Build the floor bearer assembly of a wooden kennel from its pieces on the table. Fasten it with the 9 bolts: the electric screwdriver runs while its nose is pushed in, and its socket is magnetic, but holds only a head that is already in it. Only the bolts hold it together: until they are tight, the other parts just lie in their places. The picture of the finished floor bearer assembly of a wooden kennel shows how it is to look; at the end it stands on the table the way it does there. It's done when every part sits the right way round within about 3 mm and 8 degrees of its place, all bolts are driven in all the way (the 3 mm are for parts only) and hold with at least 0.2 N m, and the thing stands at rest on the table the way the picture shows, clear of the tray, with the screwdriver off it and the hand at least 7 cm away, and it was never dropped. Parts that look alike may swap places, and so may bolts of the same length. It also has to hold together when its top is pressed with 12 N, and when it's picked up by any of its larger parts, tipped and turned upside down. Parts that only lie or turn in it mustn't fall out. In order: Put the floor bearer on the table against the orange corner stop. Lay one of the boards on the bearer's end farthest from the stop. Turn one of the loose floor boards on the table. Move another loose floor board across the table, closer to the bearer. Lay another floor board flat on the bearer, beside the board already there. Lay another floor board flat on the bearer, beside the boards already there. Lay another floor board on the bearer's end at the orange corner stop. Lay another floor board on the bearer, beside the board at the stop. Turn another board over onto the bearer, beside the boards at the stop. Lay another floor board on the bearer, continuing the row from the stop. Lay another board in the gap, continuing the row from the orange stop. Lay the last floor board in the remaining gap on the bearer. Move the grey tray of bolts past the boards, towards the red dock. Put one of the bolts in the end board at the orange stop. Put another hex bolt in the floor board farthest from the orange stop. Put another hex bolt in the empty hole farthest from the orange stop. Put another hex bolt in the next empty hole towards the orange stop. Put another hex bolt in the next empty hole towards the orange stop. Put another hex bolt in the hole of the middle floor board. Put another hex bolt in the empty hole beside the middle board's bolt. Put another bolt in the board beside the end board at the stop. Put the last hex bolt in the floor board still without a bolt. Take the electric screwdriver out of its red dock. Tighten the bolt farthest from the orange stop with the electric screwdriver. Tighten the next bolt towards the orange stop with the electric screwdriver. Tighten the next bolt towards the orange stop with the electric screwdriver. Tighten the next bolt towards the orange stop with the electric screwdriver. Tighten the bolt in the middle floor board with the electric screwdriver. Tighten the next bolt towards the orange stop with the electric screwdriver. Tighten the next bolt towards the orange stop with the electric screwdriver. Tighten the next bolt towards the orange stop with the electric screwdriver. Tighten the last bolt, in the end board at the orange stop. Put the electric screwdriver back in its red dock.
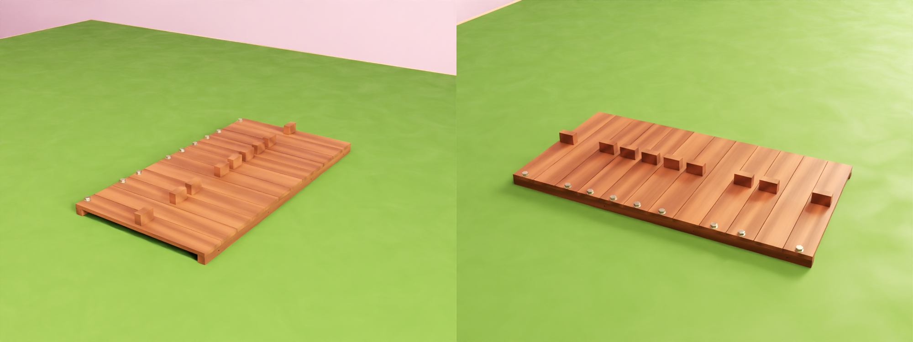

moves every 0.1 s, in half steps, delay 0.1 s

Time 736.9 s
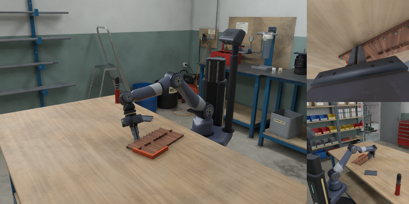C517 R478662590527588460582500557009e532593660

hold
R500498500
hold
R502496502
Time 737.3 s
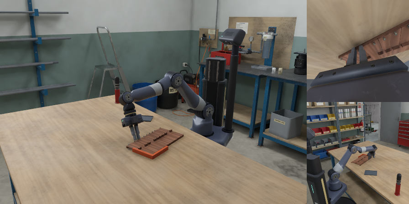C517 R478662590527588460582500557011e532594659

R502492504
R500486502
R496480502
R496478502
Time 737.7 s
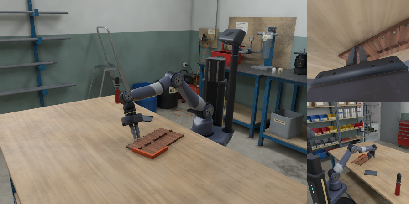C517 R478660590527588460582500557011e532593660

R496478502
R496480500
R496486500
hold
